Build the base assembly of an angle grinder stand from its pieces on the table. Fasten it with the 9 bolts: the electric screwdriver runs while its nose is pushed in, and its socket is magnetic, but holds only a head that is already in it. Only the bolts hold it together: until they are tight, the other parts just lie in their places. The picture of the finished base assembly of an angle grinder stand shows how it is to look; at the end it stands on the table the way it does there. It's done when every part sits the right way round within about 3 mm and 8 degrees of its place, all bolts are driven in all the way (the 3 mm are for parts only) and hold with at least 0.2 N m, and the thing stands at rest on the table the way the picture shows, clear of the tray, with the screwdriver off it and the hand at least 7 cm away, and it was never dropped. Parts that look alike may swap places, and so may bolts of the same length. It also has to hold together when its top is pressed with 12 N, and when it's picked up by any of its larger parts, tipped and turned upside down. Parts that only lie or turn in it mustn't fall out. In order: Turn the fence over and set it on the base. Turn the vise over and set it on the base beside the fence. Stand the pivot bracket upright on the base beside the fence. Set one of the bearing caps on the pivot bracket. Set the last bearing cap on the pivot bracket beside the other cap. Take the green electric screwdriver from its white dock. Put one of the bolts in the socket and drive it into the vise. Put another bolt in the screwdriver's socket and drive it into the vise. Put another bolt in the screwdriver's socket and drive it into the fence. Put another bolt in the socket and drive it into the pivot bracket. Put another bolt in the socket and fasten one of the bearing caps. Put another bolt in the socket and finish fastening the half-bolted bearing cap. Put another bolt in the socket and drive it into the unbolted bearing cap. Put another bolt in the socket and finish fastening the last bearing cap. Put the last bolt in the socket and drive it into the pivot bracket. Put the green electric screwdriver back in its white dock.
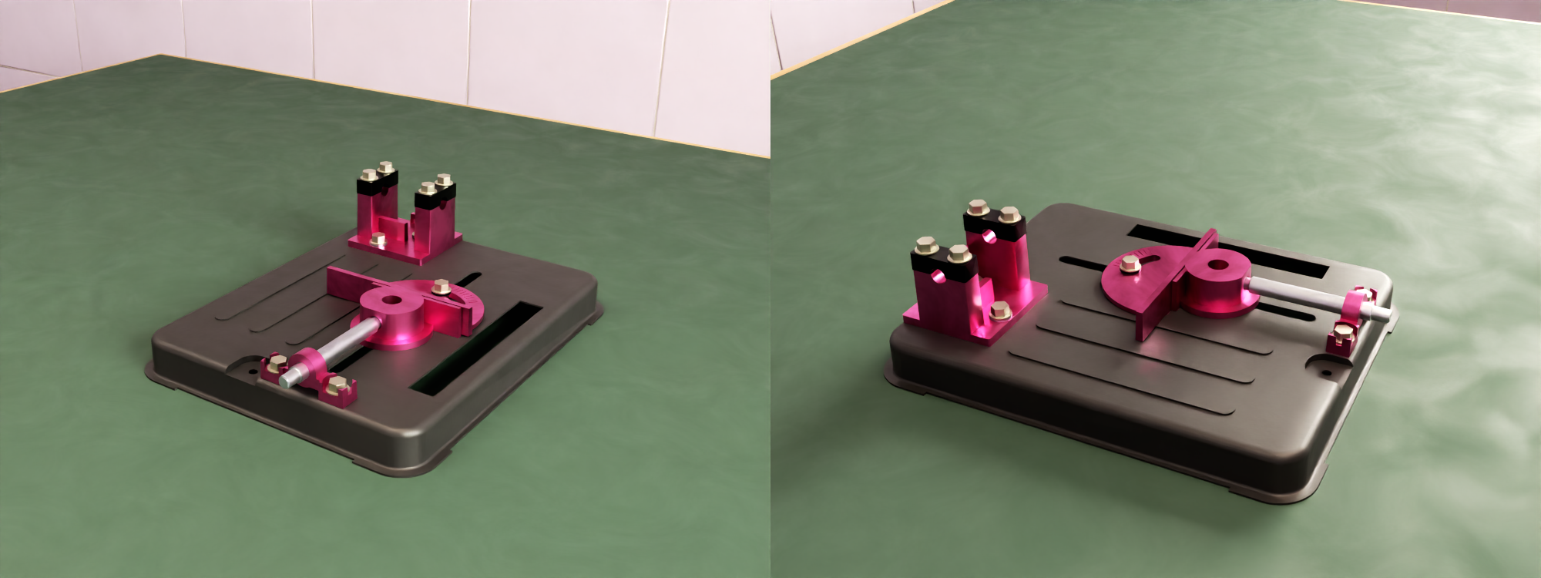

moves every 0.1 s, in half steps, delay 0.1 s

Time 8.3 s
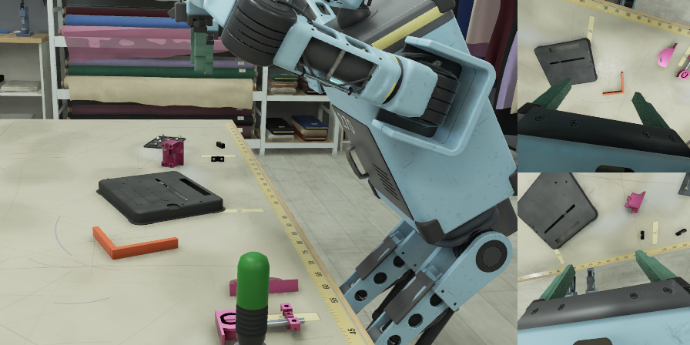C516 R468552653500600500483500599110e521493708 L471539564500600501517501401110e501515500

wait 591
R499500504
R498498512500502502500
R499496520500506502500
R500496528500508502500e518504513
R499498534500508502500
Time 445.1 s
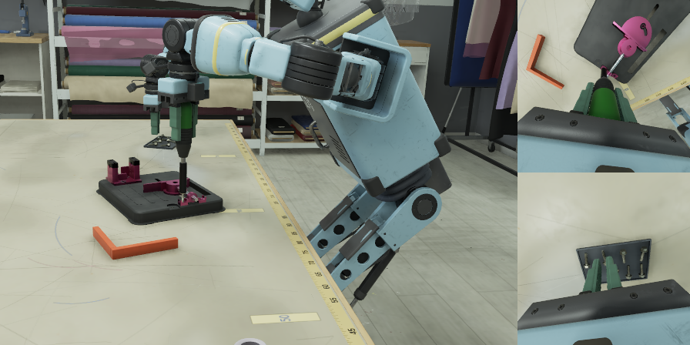C516 R419616745500600501509499600011e477549794 L462580580500600500560501580036e526535537

hold
L502498498
L502502500
L502506502
L500508502
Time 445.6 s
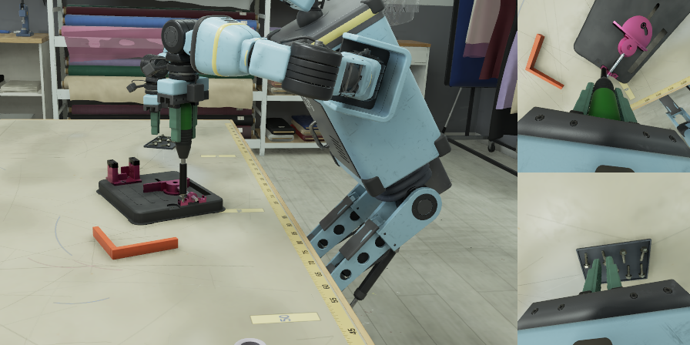C516 R419616745500600501509499600011e477549794 L462580579500600500560500580036e526536537

L500498500
hold
hold
hold
hold
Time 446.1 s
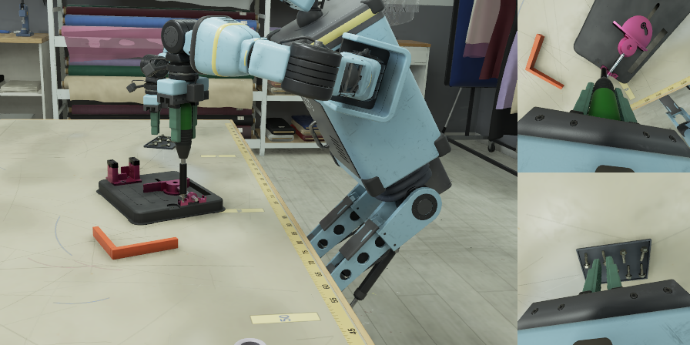C516 R419616745500600501509499600011e477549794 L462580579500600500560500580036e526536537

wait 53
L500496500
hold
hold
L500498502
hold
L500500500
L498500500
L500500502
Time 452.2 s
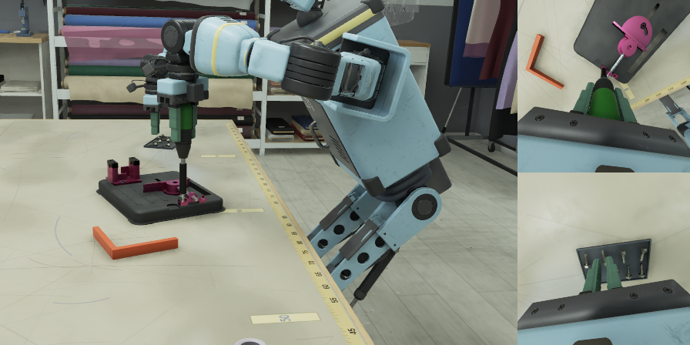C516 R419616745500600501509499600011e477549794 L462580579500600500560500580036e526536537

L502500502
hold
L502498498
L503498496
L501500496
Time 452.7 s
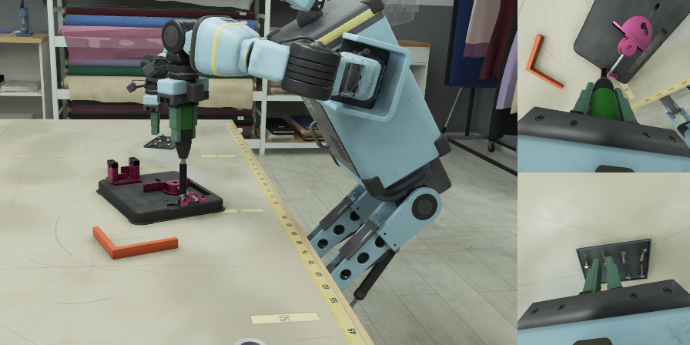C516 R419616745500600501509499600011e477549794 L462580580500600500560500580036e526536537

L496500497
L496498499
L496498501
L499498504
L502500502
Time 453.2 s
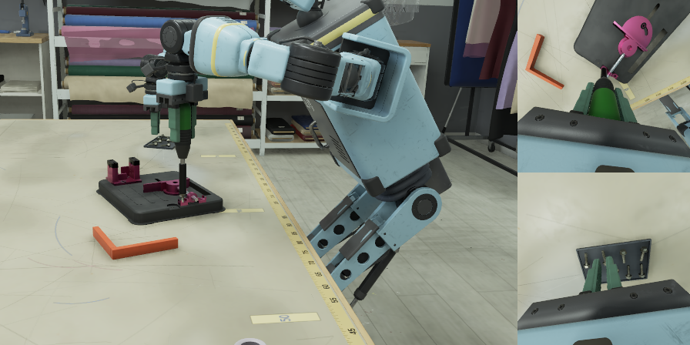C516 R419616745500600501509499600011e477549794 L462580579501600500560500580036e526536537

L502502500
L502506500
L500506500
L500496500
L500496500
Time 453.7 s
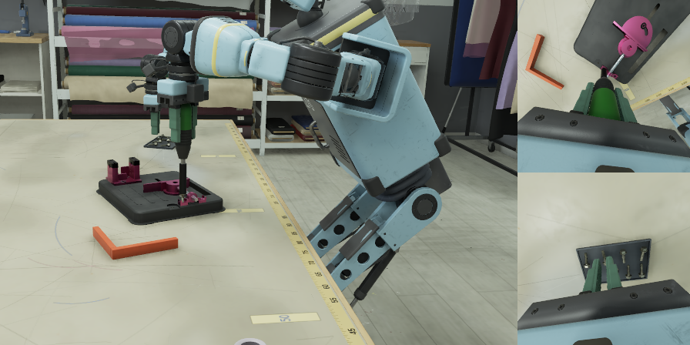C516 R419616745500600501509499600011e477549794 L462581579500600500560500580036e526536537

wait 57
L500496500
hold
hold
L500500500
hold
hold
L500500498
